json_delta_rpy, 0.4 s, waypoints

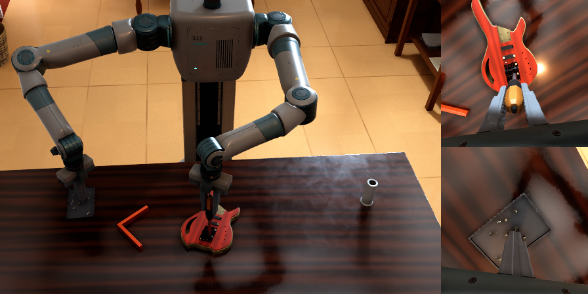R 458 -504 29, 0 0 -100, -72 69 0, 0. L 665 -46 179, -1 0 -100, 46 89 -1, 27. Base. Camera 1805 -134 1547, -72 7 -69, 8 100 3

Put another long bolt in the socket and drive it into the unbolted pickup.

{"right": {"position": {"x": -1.6, "y": -0.2, "z": -5.5}, "rotation": {"roll": 0.1, "pitch": 0.1, "yaw": -0.5}}, "left": {"position": {"x": 0.1, "y": -0.2, "z": -5.5}, "rotation": {"roll": 0.2, "pitch": 0.2, "yaw": 0.0}, "grip": 0.00}, "base": {"forward": 0.0, "left": -0.1, "turn_left": 0.0}}
